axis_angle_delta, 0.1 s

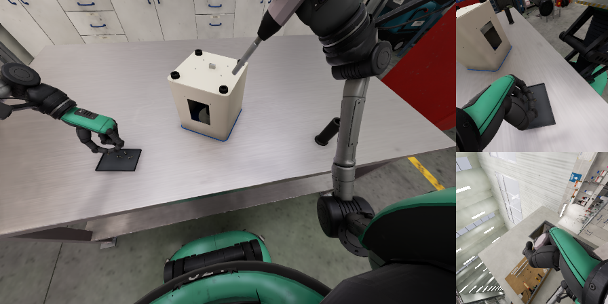R 424 -145 448, -29 84 46, 91 10 39, 0, tips 35 60 105, 20 36 72, 5 36 72, -9 33 70, -21 30 69. L 471 255 38, -36 8 -93, 1 100 9, 0, tips 18 -41 105, 19 -54 107, 7 -44 63, -10 -43 56, -22 -42 51. Base. Camera 169 -18 440, 51 -15 -85, -21 -98 5

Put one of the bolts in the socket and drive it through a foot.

right position: 0.0 0.0 0.1; rotation: -0.73 -0.69 0.01 0.3; thumb: 0.0 1.2 -0.7; index: 0.0 0.6 -2.0; middle: 0.1 0.5 -2.1; ring: 0.0 0.7 -2.3; little: 0.0 1.0 -2.4
left position: 0.2 -1.1 0.8; rotation: 0.33 0.76 0.56 6.2; thumb: 0.0 -0.3 -0.2; index: 0.1 0.4 -0.2; middle: 0.0 0.0 0.0; ring: 0.0 0.0 0.0; little: 0.0 0.0 0.0
base: 0.0 0.0 0.0
